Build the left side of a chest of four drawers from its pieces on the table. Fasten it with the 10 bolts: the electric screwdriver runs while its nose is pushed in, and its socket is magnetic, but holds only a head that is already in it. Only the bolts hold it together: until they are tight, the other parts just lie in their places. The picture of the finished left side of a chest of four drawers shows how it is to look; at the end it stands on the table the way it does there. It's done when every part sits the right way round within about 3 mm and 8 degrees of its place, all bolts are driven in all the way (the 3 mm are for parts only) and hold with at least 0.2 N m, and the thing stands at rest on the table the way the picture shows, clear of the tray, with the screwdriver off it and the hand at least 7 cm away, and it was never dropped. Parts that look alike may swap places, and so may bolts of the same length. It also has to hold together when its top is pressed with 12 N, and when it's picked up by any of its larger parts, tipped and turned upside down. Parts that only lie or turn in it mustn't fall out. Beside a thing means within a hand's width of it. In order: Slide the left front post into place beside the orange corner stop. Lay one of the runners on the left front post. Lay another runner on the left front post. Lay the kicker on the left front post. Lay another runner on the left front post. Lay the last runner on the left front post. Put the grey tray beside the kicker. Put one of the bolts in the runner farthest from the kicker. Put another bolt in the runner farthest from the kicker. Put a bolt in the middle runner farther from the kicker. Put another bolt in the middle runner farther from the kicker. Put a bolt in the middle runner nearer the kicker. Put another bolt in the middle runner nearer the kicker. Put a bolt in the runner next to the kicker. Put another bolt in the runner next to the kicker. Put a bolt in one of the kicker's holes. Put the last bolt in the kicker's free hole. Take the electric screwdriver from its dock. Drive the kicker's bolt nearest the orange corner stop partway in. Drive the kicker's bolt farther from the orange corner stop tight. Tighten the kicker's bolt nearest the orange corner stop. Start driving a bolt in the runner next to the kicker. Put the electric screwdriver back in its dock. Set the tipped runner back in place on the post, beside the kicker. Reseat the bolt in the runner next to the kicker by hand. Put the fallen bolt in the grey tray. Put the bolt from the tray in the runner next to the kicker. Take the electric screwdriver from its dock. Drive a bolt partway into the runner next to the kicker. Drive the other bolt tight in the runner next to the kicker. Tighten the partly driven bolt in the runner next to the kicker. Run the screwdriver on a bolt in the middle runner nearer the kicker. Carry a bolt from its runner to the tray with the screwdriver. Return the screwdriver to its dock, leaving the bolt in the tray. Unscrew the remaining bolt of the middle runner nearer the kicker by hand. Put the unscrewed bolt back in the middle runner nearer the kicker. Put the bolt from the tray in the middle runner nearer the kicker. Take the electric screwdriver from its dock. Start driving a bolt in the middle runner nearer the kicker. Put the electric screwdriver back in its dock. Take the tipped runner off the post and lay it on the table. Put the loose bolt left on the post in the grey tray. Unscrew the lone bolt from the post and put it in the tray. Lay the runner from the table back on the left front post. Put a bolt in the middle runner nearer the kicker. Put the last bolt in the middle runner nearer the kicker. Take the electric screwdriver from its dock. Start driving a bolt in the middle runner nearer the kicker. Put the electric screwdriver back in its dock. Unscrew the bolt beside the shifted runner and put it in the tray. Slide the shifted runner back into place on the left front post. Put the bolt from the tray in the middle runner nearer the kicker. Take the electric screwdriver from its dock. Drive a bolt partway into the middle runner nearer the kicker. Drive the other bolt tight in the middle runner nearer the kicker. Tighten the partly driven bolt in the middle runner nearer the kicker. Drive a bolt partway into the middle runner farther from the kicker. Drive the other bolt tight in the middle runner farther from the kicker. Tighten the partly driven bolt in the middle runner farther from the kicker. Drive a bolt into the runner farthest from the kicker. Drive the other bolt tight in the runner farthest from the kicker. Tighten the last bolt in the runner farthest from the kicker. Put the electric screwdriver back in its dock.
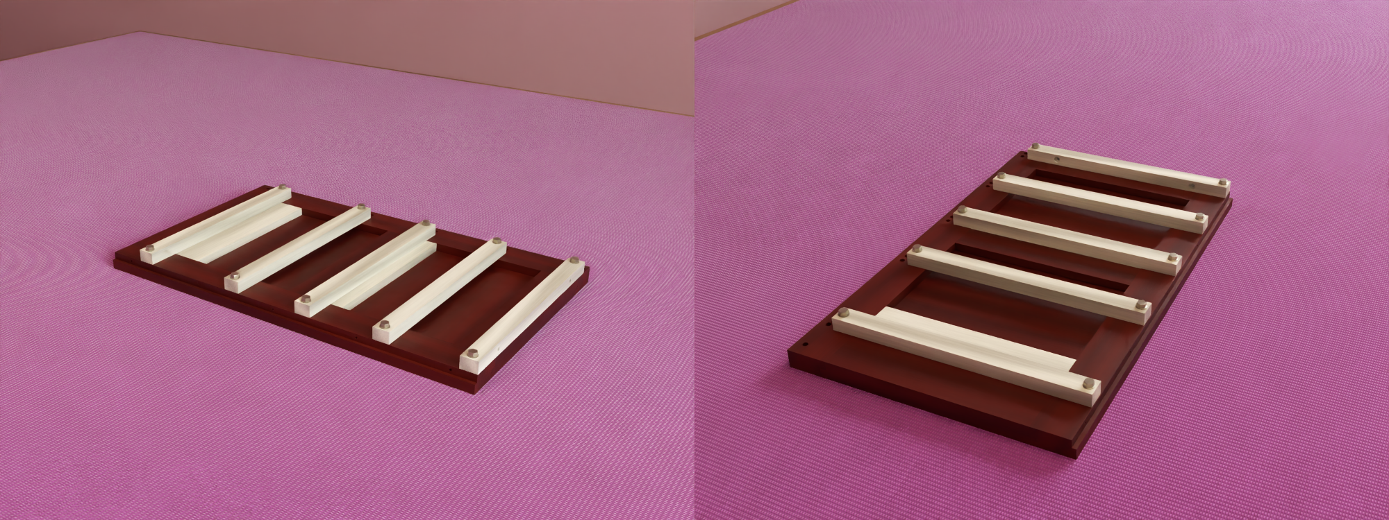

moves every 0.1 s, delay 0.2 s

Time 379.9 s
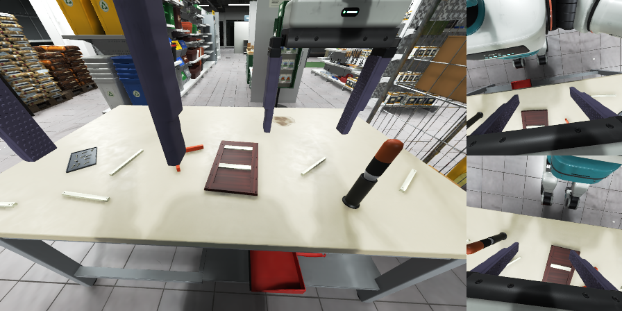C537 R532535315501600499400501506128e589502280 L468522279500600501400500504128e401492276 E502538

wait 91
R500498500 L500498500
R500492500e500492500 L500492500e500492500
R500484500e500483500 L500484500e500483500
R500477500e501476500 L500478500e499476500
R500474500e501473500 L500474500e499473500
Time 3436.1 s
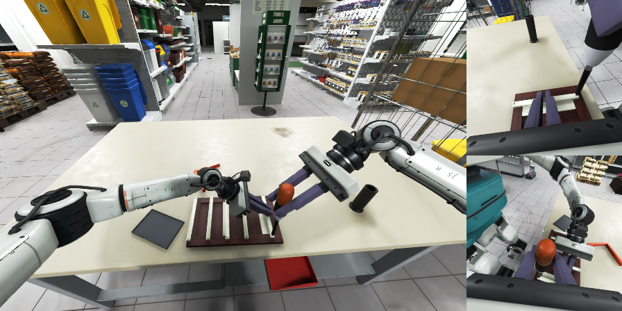C538 R526588309426564480475501597036e624563268 L533625332574568503506498400008e421567289 E496538

R500500499
hold
hold
R501499500
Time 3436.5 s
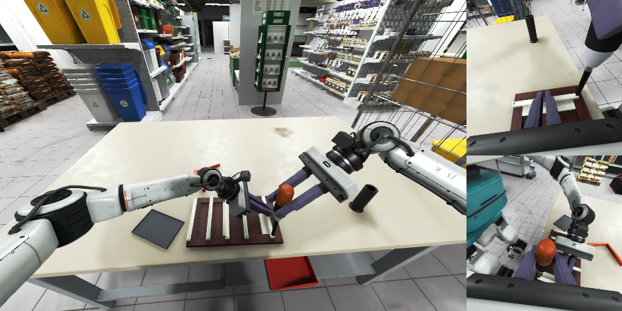C538 R526589308426564480475501597036e624564268 L533625332574568503506498400008e421567289 E496538

R502500501
hold
hold
R500500501
R499500501
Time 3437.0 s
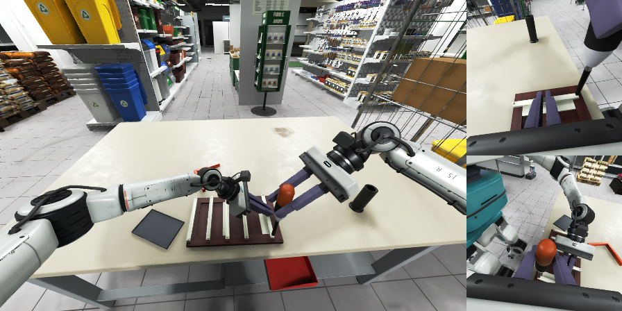C538 R527589309426564480475501597036e624564267 L533625332574568503506498400008e421567289 E496538

hold
R499500500
R499500499
R500500499
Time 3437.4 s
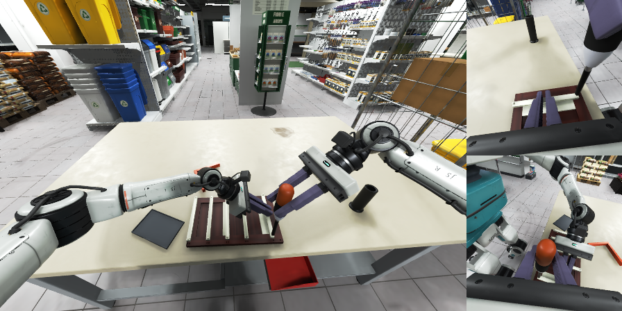C538 R526589309426564480475501597036e624564268 L533625332574568503506498400008e421568290 E496538

R501500499
R502499499
hold
R501500501500500500500
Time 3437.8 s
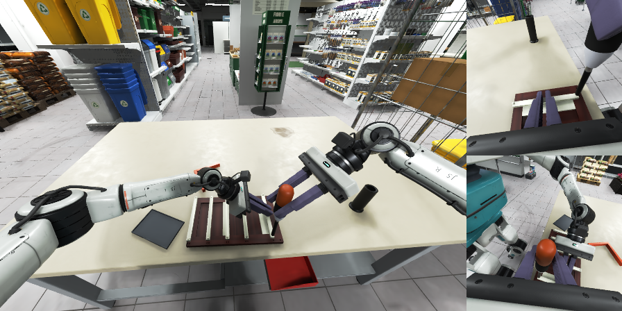C538 R526589308426564480475501597036e624564267 L533625332574568503506498400008e421567289 E496538

hold
R501500502
R500499502
R499498501
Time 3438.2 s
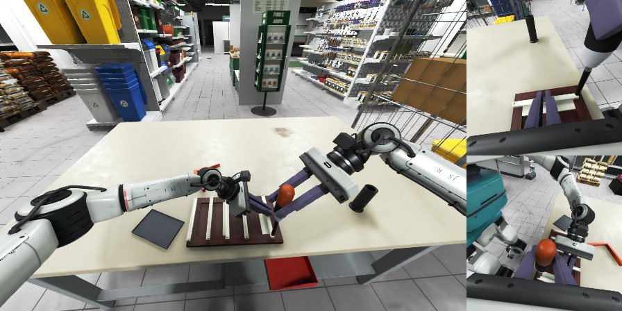C538 R527589308426564480475501597036e624564267 L533625332574568503506498400008e421567289 E496538

hold
R499498500
R500498499
hold
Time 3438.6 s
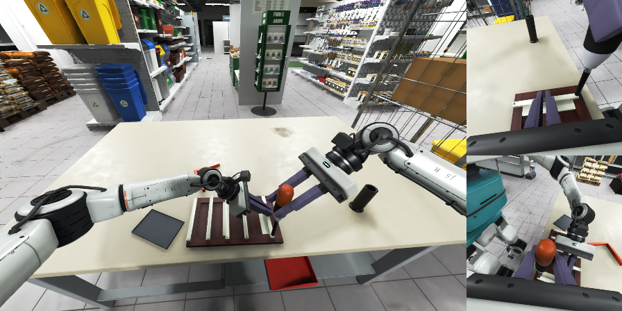C538 R526589309426564480475501597036e624564268 L533625332574568503506498400008e421567289 E496538

R501499499
R501499500
hold
hold
